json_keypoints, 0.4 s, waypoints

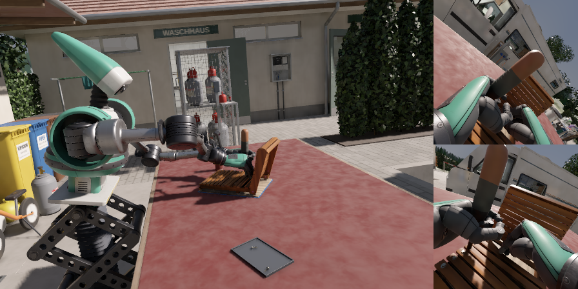R 629 60 57, 46 22 -86, 87 -29 39, 0, tips 14 70 110, 20 37 120, 5 41 121, -13 51 122, -27 53 110. L 635 82 115, 12 -99 -8, -99 -12 0, 1, tips 18 -35 106, 18 -59 108, 6 -43 74, -10 -40 66, -21 -39 60. Base. Camera 358 -1144 481, 12 97 -22, 99 -14 -9
{"right": {"points": [574.5, 33.8, 160.8, 620.6, 63.0, 53.5, 638.1, 57.2, 61.2], "thumb": [13.5, 70.2, 110.5], "index": [19.8, 36.8, 119.5], "middle": [4.5, 40.8, 120.8], "ring": [-12.6, 50.5, 121.7], "little": [-27.2, 52.9, 109.5]}, "left": {"points": [620.8, 200.9, 125.1, 625.1, 80.9, 115.1, 645.8, 83.5, 115.0], "thumb": [17.6, -35.1, 106.3], "index": [18.2, -58.8, 107.7], "middle": [5.9, -43.0, 74.2], "ring": [-9.7, -39.9, 66.3], "little": [-20.9, -39.1, 59.8]}, "base": [0.0, 0.0, 0.000]}

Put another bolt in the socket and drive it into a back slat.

{"right": {"points": [574.3, 33.1, 154.7, 620.2, 62.5, 47.3, 638.2, 56.5, 55.4], "thumb": [16.7, 60.8, 116.2], "index": [19.8, 39.6, 120.9], "middle": [4.5, 44.6, 122.8], "ring": [-12.6, 50.6, 121.1], "little": [-27.1, 52.9, 109.5]}, "left": {"points": [620.7, 201.0, 125.4, 625.0, 81.1, 115.3, 645.9, 83.7, 115.2], "thumb": [17.6, -35.3, 105.8], "index": [18.2, -59.1, 107.7], "middle": [6.3, -43.8, 74.1], "ring": [-9.8, -40.0, 65.0], "little": [-20.9, -38.6, 59.3]}, "base": [-0.1, 0.0, 0.000]}
